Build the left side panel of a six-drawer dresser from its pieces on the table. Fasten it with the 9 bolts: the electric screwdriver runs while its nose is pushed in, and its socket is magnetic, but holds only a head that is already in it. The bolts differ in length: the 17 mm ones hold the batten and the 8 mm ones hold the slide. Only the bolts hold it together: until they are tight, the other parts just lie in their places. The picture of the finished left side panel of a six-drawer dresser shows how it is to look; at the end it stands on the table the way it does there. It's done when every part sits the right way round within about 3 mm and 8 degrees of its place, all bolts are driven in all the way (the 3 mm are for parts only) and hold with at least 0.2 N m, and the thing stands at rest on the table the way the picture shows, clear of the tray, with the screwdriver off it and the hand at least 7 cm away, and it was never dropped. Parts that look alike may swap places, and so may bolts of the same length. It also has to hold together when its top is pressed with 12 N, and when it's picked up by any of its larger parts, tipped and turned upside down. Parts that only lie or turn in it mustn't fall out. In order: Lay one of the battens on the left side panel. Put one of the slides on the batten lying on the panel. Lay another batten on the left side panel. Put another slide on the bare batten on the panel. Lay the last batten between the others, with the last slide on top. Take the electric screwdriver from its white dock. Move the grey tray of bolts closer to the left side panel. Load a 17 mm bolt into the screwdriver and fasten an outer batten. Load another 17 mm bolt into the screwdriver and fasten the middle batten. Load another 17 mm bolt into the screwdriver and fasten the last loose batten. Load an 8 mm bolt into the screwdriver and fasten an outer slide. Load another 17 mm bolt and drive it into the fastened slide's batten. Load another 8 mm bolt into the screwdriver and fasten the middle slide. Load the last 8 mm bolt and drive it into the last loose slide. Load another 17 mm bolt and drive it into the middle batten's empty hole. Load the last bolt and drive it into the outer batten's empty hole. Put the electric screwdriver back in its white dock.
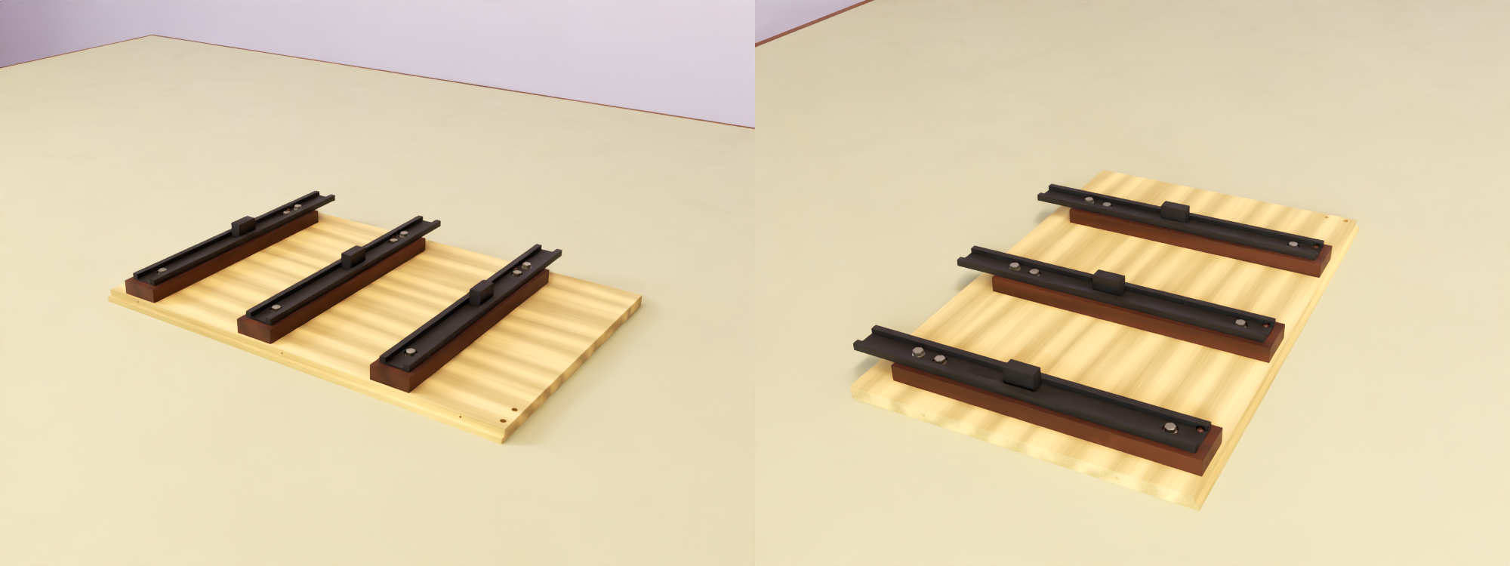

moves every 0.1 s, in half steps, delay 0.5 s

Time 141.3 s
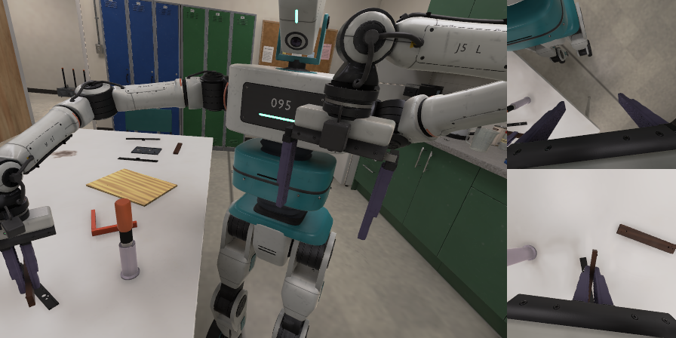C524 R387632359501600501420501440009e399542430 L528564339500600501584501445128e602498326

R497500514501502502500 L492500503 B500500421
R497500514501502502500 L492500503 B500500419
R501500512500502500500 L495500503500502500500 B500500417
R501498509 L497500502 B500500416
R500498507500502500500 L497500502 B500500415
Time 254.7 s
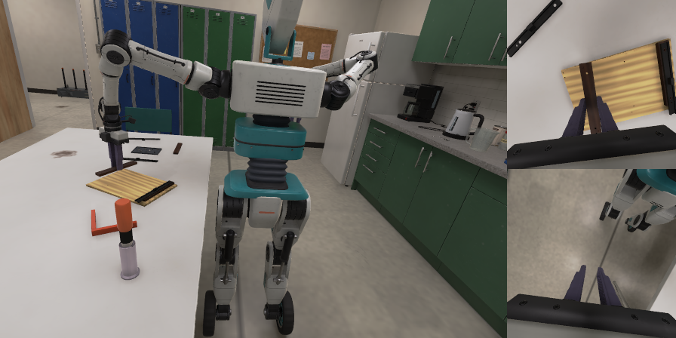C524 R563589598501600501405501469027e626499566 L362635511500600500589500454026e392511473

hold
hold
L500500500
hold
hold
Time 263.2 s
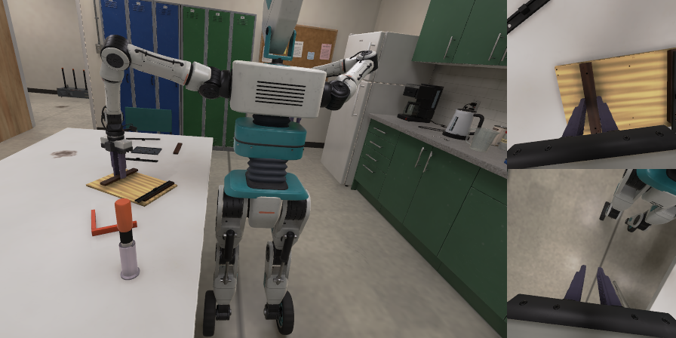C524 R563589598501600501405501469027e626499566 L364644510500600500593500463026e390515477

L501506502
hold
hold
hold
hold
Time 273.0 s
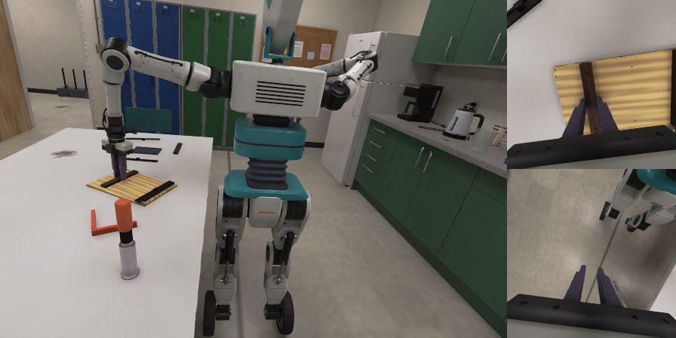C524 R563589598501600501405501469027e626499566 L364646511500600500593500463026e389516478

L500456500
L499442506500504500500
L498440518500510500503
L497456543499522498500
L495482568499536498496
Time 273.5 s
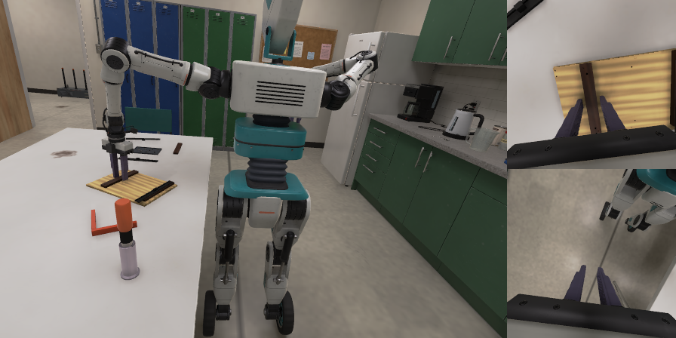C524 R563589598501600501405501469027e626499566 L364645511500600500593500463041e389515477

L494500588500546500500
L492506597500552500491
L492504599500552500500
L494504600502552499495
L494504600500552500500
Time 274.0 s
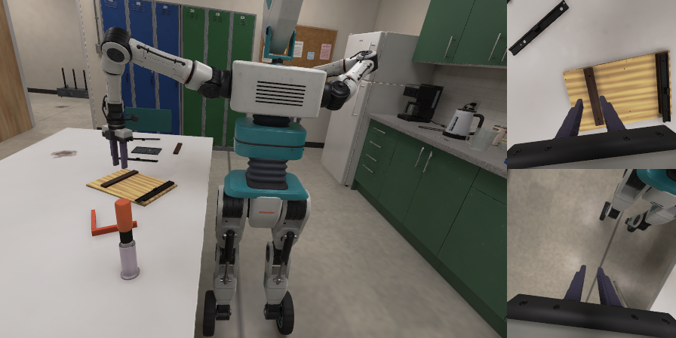C524 R563589598501600501405501469027e626499566 L363632516499600499589500455041e392510474

L493502601501552502500
L493502601501552502500
L490506598500552500497
L490516583500544500507
L492528560501534502500
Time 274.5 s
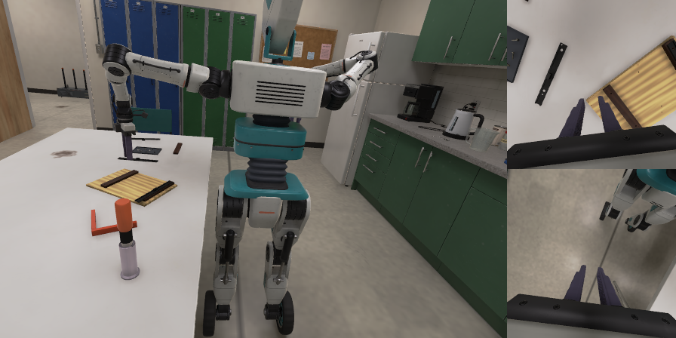C524 R563589598501600501405501469027e626499566 L361633541500600500559500419033e386522485

L493532536501522502500
L495526518
L499518506
L500508500501500502500
hold
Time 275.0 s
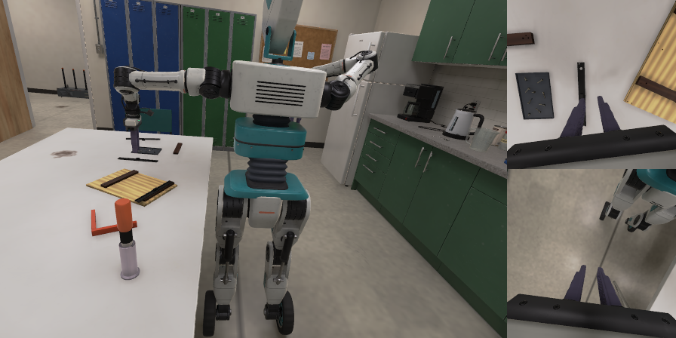C524 R563589598501600501405501469027e626499566 L359634567501600499515499401030e384540503

hold
hold
hold
hold
hold
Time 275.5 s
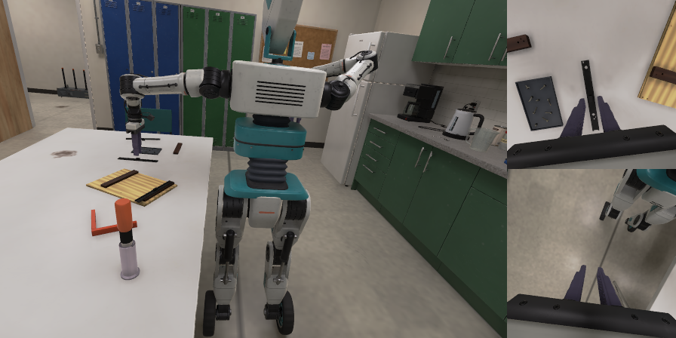C524 R563589598501600501405501469027e626499566 L358640573500600500505500400030e385545509

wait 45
L500504500
L500510500
L501520502
L499526503502500499496e503506512
L499524503
L498518501500500500495
L500514500
L500508500
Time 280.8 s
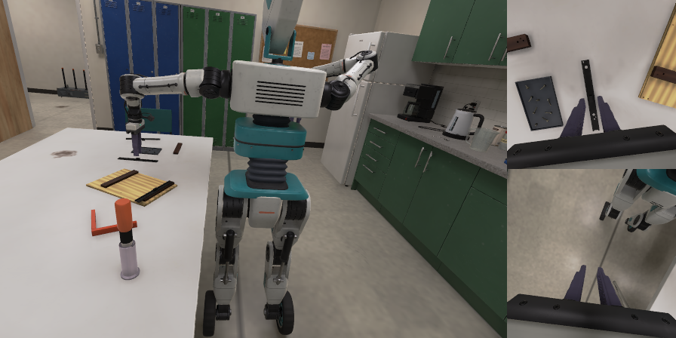C524 R563589598501600501405501469027e626499566 L358641573500600500505500400030e386545509

L500504500
hold
hold
L499500498500500500475
hold
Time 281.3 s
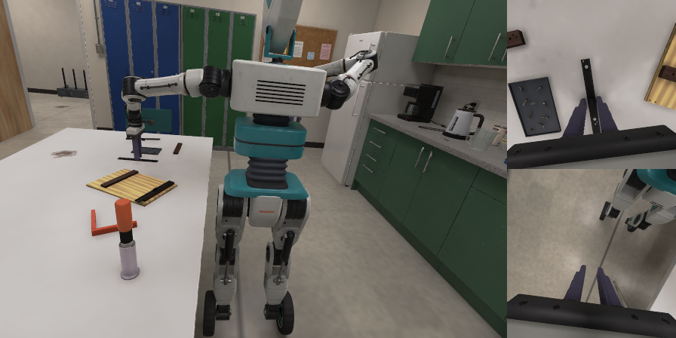C524 R563589598501600501405501469027e626498566 L358647573500600500505500400025e386547512

L500500500
hold
hold
hold
hold
hold
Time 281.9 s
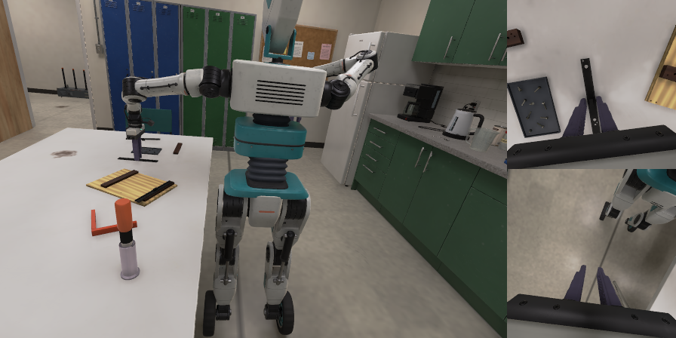C524 R563589598501600501405501469027e626498566 L358647573500600500505500400023e386547512

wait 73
L500496500
L500486500
L499470503
L499452503
L501442494500496500500
L499446481500490500500
L502460460500480500500
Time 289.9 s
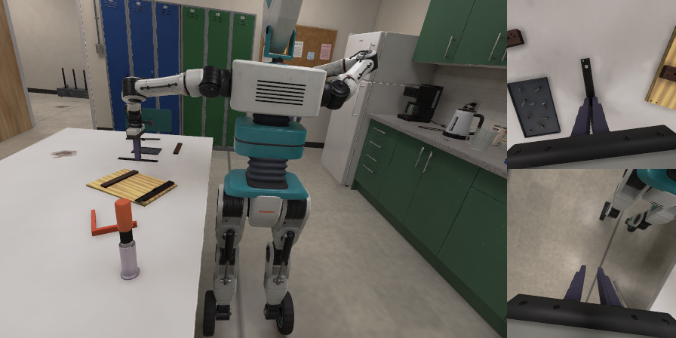C524 R563589598501600501405501469027e626498566 L358647573500600500505500400007e386547511

L503476433499466498500
L505486410499456498500
L507492402502452499500e503440428
L509496398502450499500
L510500395499450498500
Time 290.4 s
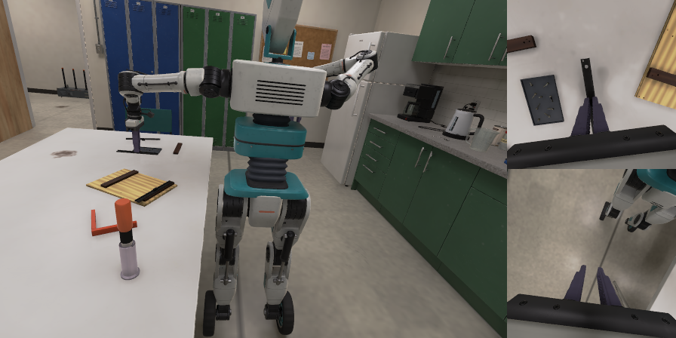C524 R563589598501600501405501469027e626498566 L358635571500600500509500400007e385541506

L507500395499448498500e517446446
L505502396499448498500
L504500397499450498500
L504500394499450498500
L503502404500454500500
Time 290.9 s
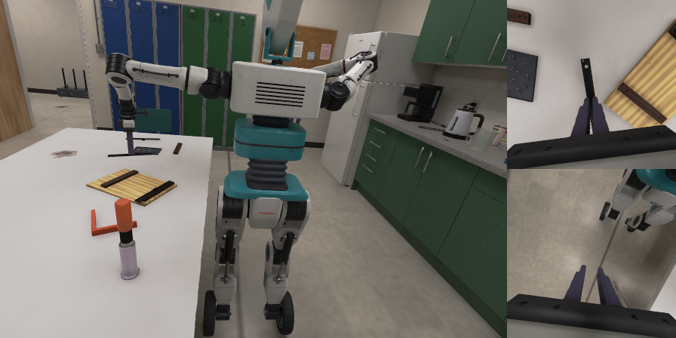C524 R563589598501600500405501469027e626499566 L359632548500600501547501412007e385526488

L504508423498462501500
L505520449497474499500
L502532477499488498500
L498536494500496500500
L500528500
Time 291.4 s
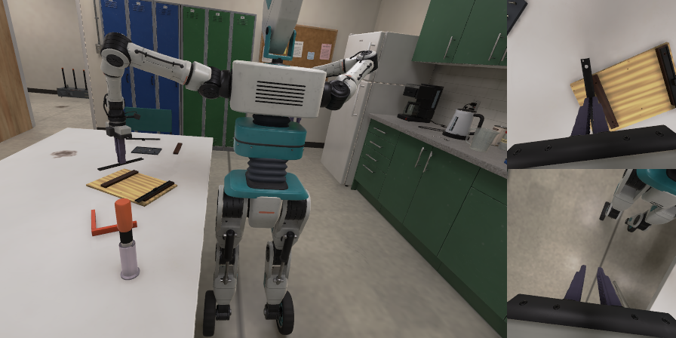C524 R563589598501600500405501469027e626499566 L361632517500600501586500449007e392509473

L500514500
hold
hold
L500500500
hold
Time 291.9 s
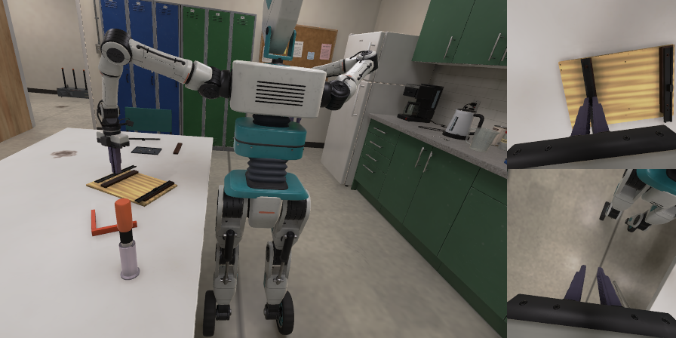C524 R563589598501600501405501469027e626499566 L362638508500600500593500463007e392511474

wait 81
L502502499
L502506499
L503508498
L502508499
L502506499
L499506498
L499506498
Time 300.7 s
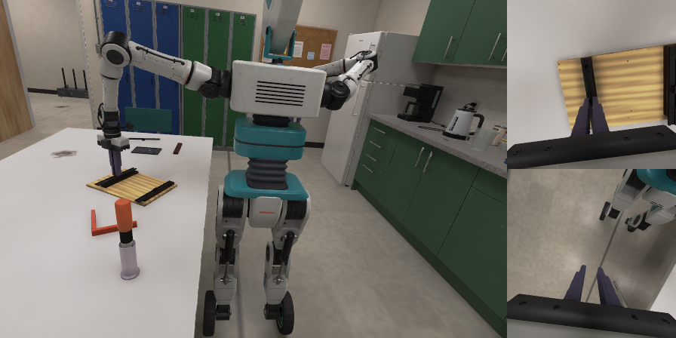C524 R563589598501600501405501469027e626499566 L362641507500600500593500463007e391512475

L500504500
L500502500
hold
hold
hold
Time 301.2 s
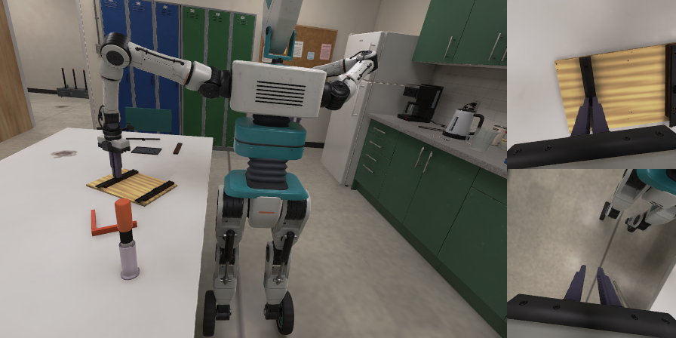C524 R563589598501600501405501469027e626499566 L362643507500600500593500463007e390513476

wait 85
L499504498
L497504495
L496504493
L496502493
L496502493
hold
hold
L497502495
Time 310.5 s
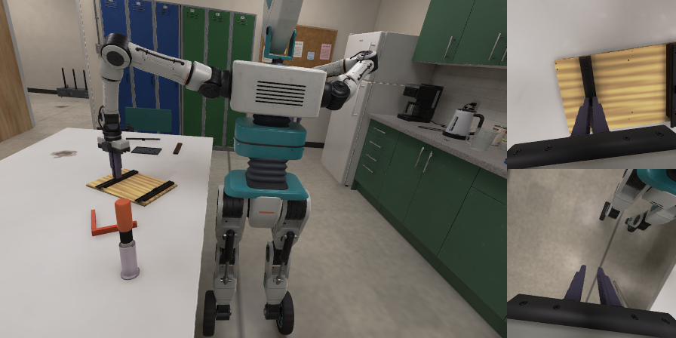C524 R563589598501600501405501469027e626499566 L362643507500600501593500463007e390513476

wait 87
L498504497498500501515
hold
hold
hold
hold
hold
L500496500
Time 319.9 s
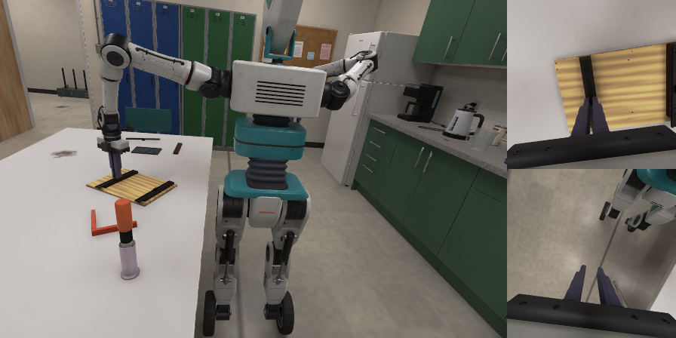C524 R563589598501600501405501469027e626499566 L362643507500600501593500463007e390513476

L500492500
L500484500
L502470499
L502456499
L502446499
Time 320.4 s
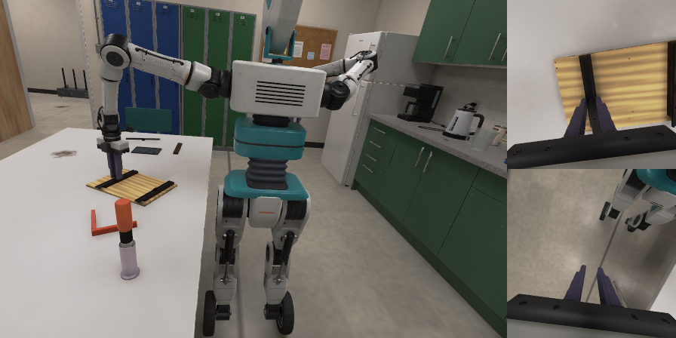C524 R563589598501600501405501469027e626499566 L362643506500600500593500463022e390513476

L501448502
L501460502
L501476502
hold
hold
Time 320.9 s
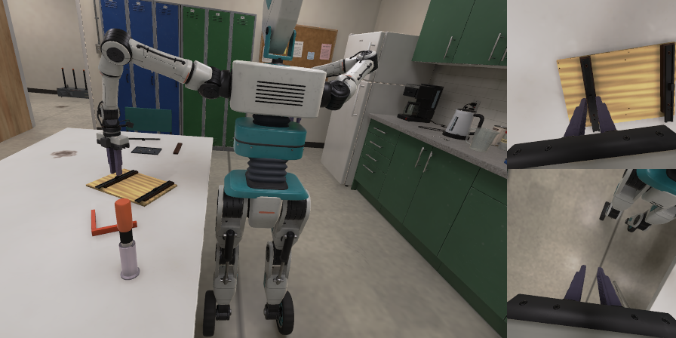C524 R563589598501600501405501469027e626499566 L362637506500600500593500463022e392509473

hold
hold
B501500500
B507500500
L500500500 B517500500
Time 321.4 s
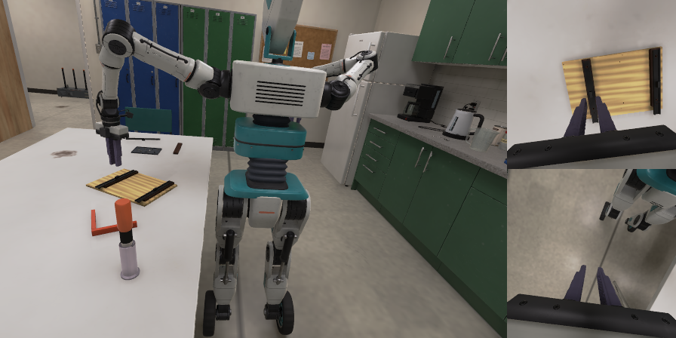C524 R563589598501600501405501469027e626499566 L362628506500600500593500463022e396504470

B528500501
L500500500 B537500501
R498502504 B545500501
L500500500 B552500501
B558500501
B563500501
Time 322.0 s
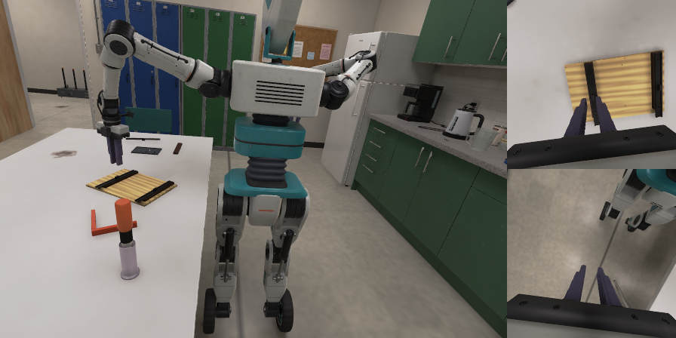C524 R562588602501600501405501469027e626499569 L362628511500600500593500463022e395504473

B566500501
B567500502
L499500498e500506493 B567500502
B565500501
L500500500 B562500501
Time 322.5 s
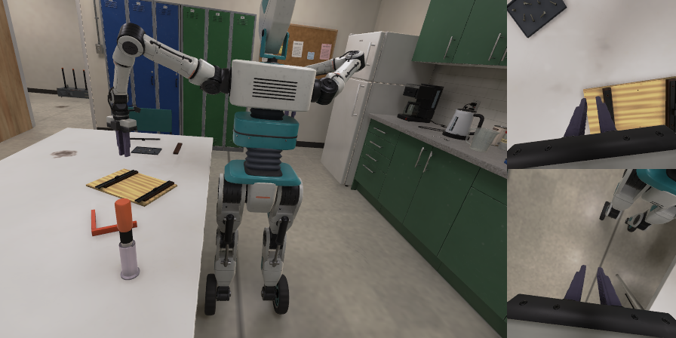C524 R559589631501600501405501468027e623499595 L359628537500600500593500464022e393504498

B557500501
B552500501
B544500501
B536500501
L499500498 B527500501
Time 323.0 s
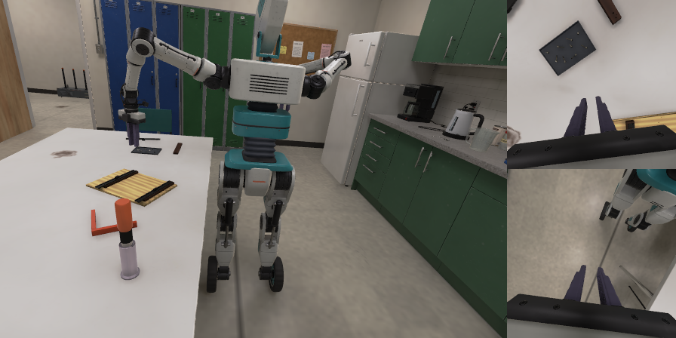C524 R554589667501600500405501468027e619498632 L355628573500600500593500464022e390504533

B517500500
R502498496 L501500502 B507500500
hold
hold
hold
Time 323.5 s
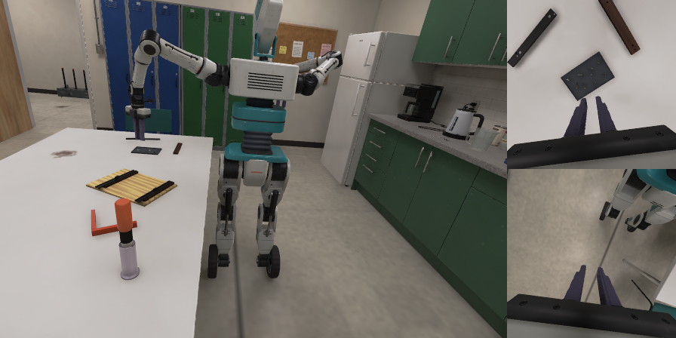C524 R551589693501600500406501467027e615498662 L352628598500600500594500465022e386505562

hold
hold
R500500500
hold
hold
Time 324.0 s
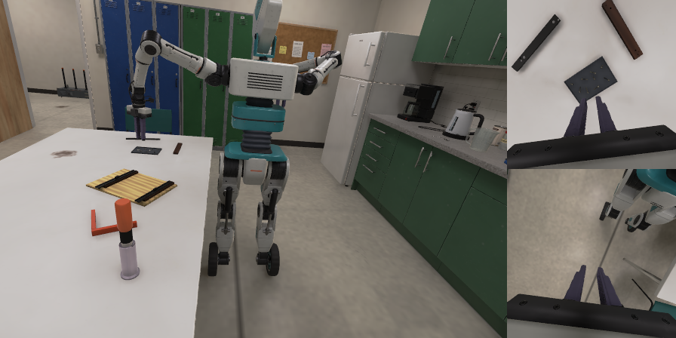C524 R551589695501600501406501467027e615498664 L352628600500600500594500465022e386505563

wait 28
L501500504500502500504
L499502517500508500500
L496506534500516500505
L492510556500528500500
L489514574500536500504
L486514584500540500500
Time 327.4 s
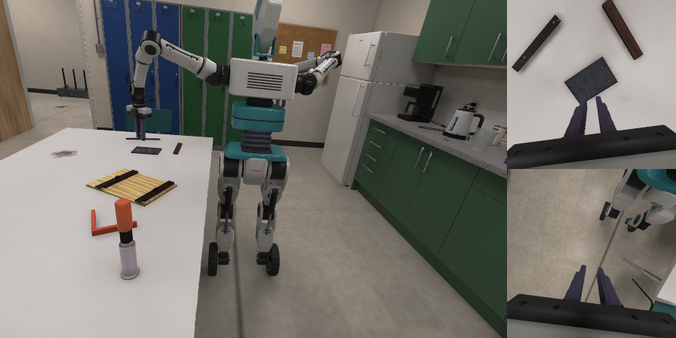C524 R551589695501600501406501467027e615498664 L352628600500600500594500465022e386505563

L483510586500542500504
L483510586500544500500
L485512587500544500503
L485514587500542500500
L485514587501542502504
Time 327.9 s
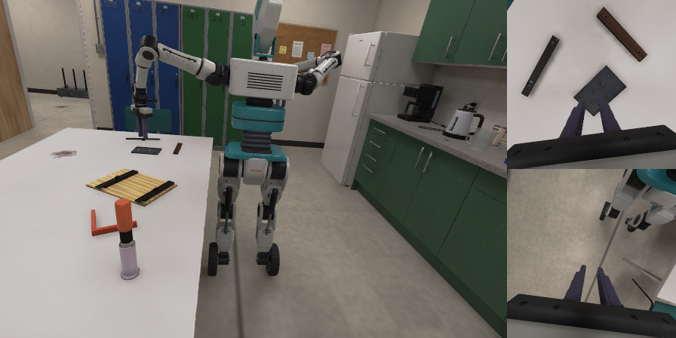C524 R551589695501600501406501467027e615498664 L350630617500600500580500440031e380512571

L487514585501542502500
L488516580500538500500
L490526564500530500500
L491532544501520502500
L496530522501510502500
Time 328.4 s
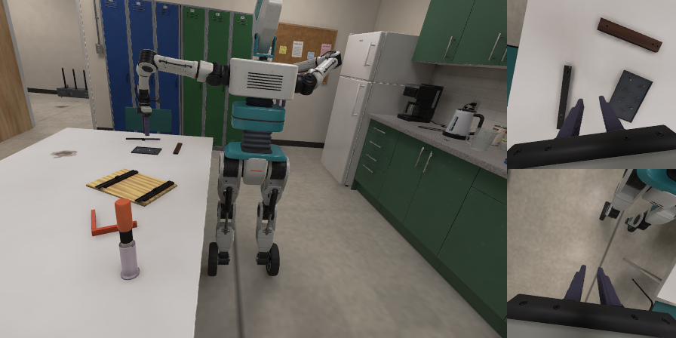C524 R551589695501600501406501467027e615498664 L345633638501600500553499415042e375524581

L497520507501504502505
L498510501
L499504498
L501502497500498500497
hold
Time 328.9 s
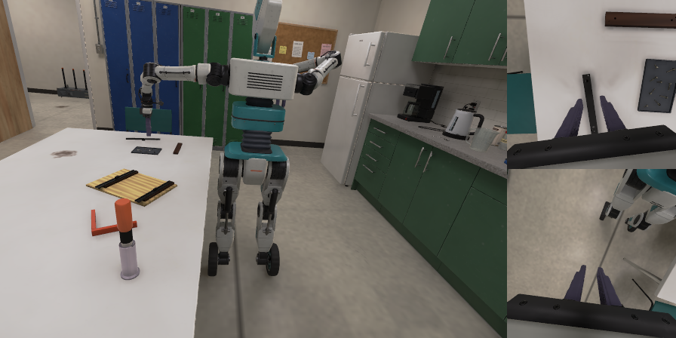C524 R551589695501600501406501467027e615498664 L343640655501600500527499404042e374539597

L500498500
hold
hold
hold
hold
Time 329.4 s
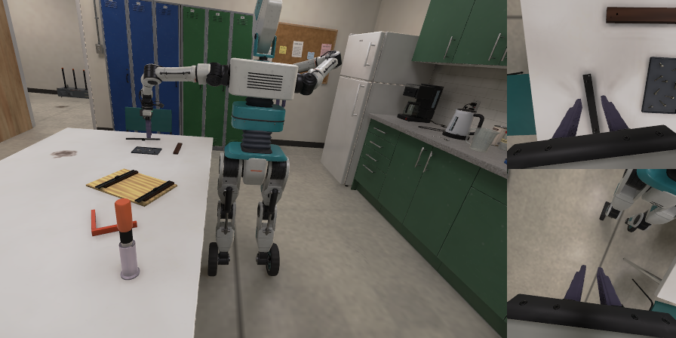C524 R551589695501600501406501467027e615498664 L342642655501600500527500404047e374540597

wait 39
L500502500
L498506501
L499512503
L501518502501500502500
L500524500501500502496
L501522502
L501518502500500500495
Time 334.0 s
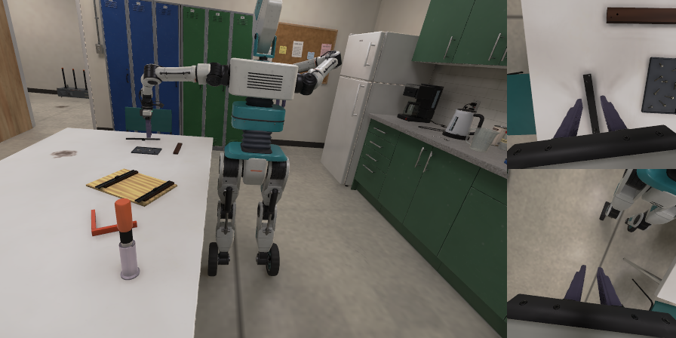C524 R551589695501600501406501467027e615498664 L342642655501600500527500404044e374540597

L500512500500500500505
L500506500
L500502500
hold
L500500500500500500461
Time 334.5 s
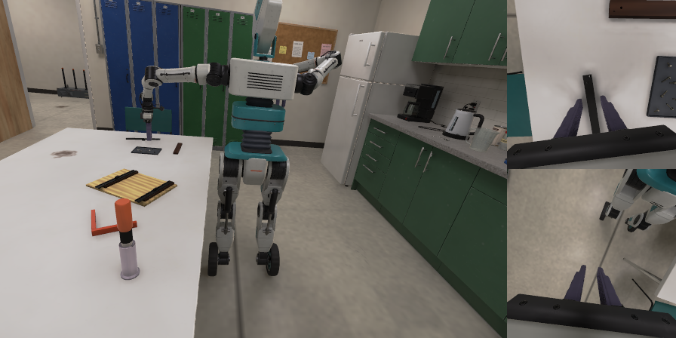C524 R551589695501600501406501467027e615498664 L342648656500600500527500404039e375543599

hold
hold
hold
hold
hold
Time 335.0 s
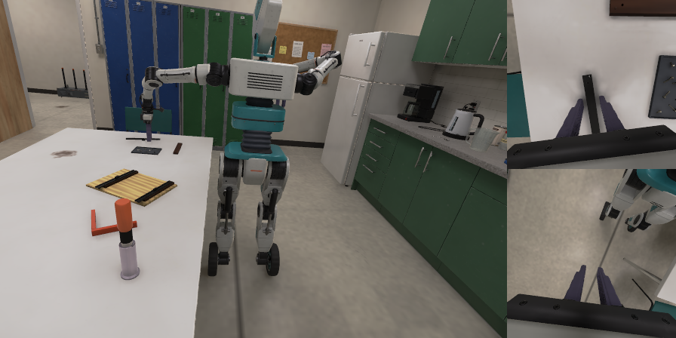C524 R551589695501600501406501467027e615498664 L342649656500600500527500404020e375543599

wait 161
L500492500
L502480499
L503460501
L503442501
L514440503
L530448506
L555464511
L577478518
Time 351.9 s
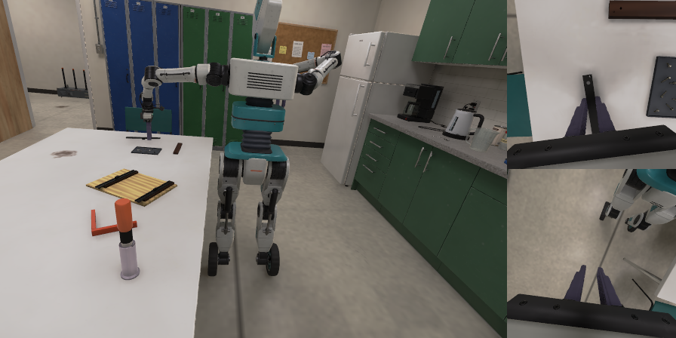C524 R551589695501600501406501467027e615498664 L343646656500600500527500404020e374542598

L591488521
L595492521
L599494518
L602496516
L599498516
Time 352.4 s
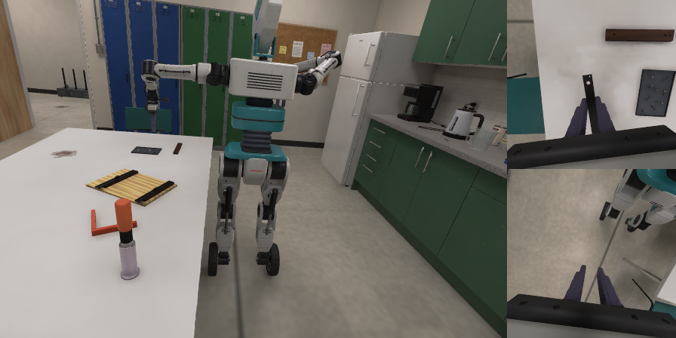C524 R551589695501600501406501467027e615498664 L354632658500600500527501404020e374535592

L595498516
L592496516
L589496515
L572496515e503514529
L551496512
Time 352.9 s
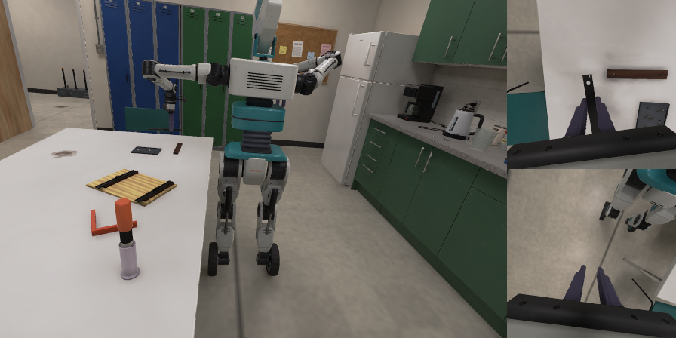C524 R551589695501600501406501467027e615498664 L379631663500600500527500404020e374535593

L527498508
hold
hold
hold
L500498500
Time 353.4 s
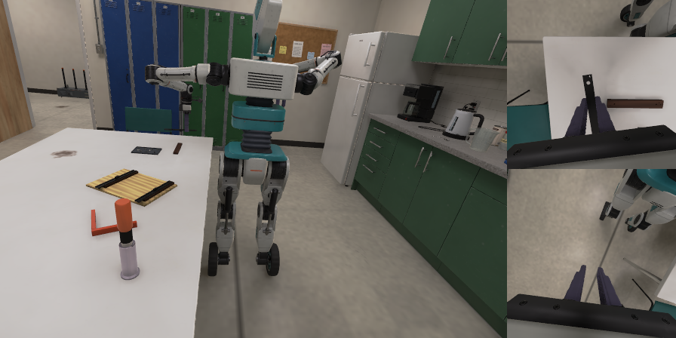C524 R551589695501600501406501467027e615498664 L401630667500600500527500404020e374540600

B498500502
R494500502500498500500 L497498495 B491500510
R483500504500496500500 L488500482500496500500 B480500522
R470498505500492500500 L478500467502492499500 B467499534
R461496507502490499500 L474498457502490499500 B456498545
R461496507503490501500 L475498454500490500500 B448497555
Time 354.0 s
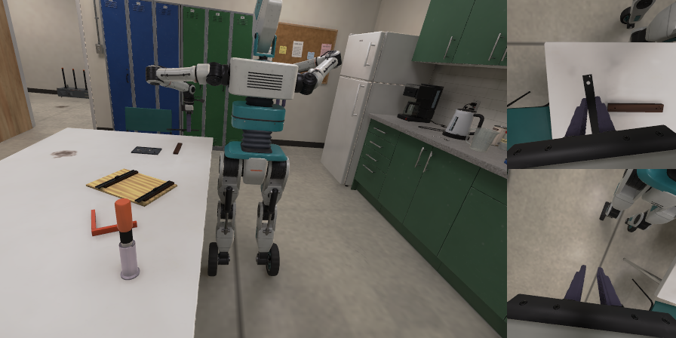C524 R551589695501600501406501467027e615498664 L403630668500600500527500404020e375541602

R463500503501492502500 L478498459500490500500 B442497562
R468500502500492500500 L485498467500492500500 B438496566
R477498498500494500500 L490498473 B436496568
R487500499 L495498482499498503500 B436496568
B439496565
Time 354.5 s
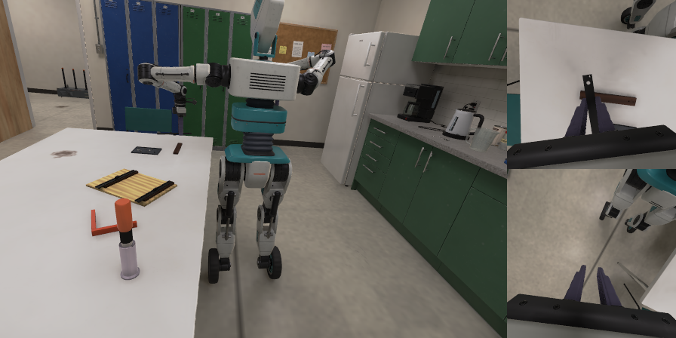C524 R537589687501600500412501453027e604498664 L395630638501600500541500409020e376537569

R504500502 L503500508 B445497559
R516500506501502502500 L503500519499502498500 B453498551
R526502509500506500500 L504500531499506498500 B462498541
R531502511500508500500 L505498540498508501500 B473499529
R538502513498510501500e538498496 L503498548498510501500 B485500517
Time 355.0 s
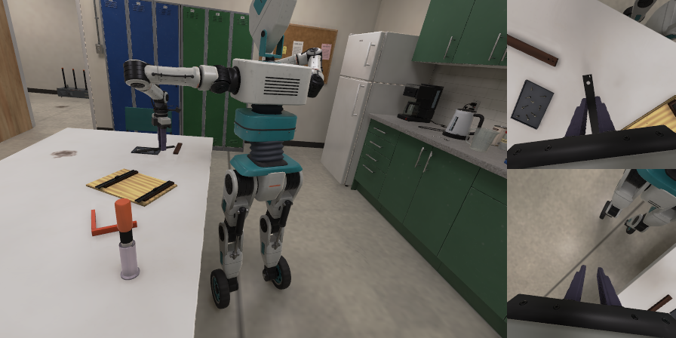C524 R511589652501600501432501427027e581498649 L393630558500600500569500427020e402531484

R538502513498510501500 L501500552500510500500 B495500507
R531502511500508500500 L501502545500508500500 B501500506
R519502507 L501500523 B503500512
R499500498499500498500 L499500496500500500500 B503500521
R481498493499496498500 L499500477500496500500 B503500529
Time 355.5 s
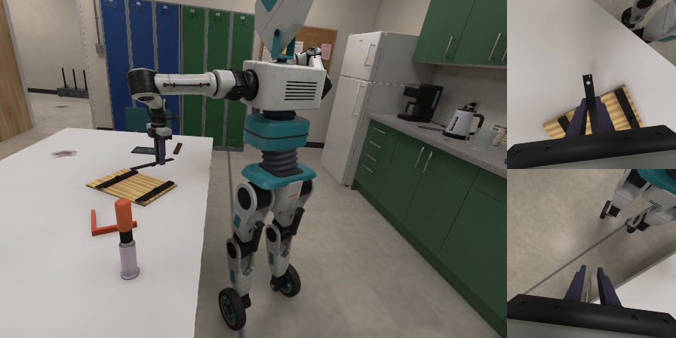C524 R510588632500600502441501419027e581498641 L404630525500600501577500436020e417535457

R476498492500494500500 L499500469500494500500 B503501537
R476500492500494500500 L501500468500494500500 B504501544
R477500491500492500500 L502500467500494500500 B506500550
R477500491500492500500 L504500471500494500500 B507500556
R478500493500494500500 L506500477500494500500 B508500561
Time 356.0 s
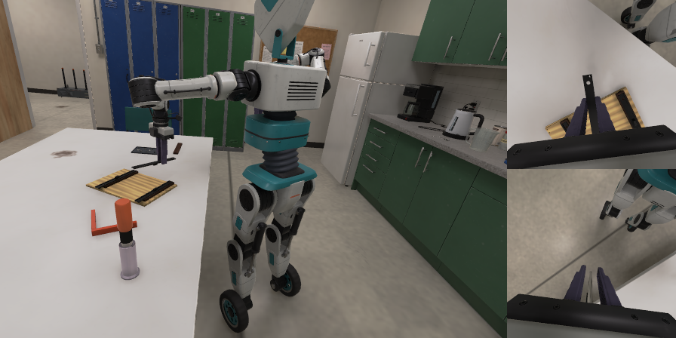C524 R512589633500600501440500420027e583498642 L404630527500600500576500435020e418540457

R482500491500496500500 L506500477499494498500 B508501566
R483500489500496500500 L506500477499494498500 B509501571
R486500490501496502500 L507500478500496500500 B509501575
R489500491501496502500 L508500483500496500500 B509500578
R492500491500496500500 L508498487 B510500580
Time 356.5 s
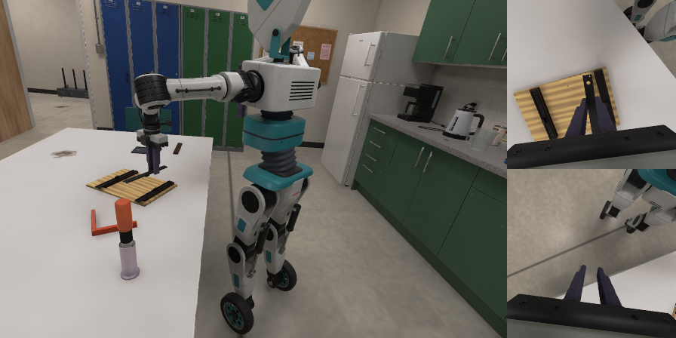C524 R482589624500600501464501407027e544498650 L406630494500600500590500457020e438534428

R493500493 L505498489500498500500 B510501582
R494500494500498500500 L504500492500498500500 B510501582
L504500495 B510501582
B510501582
B510501581
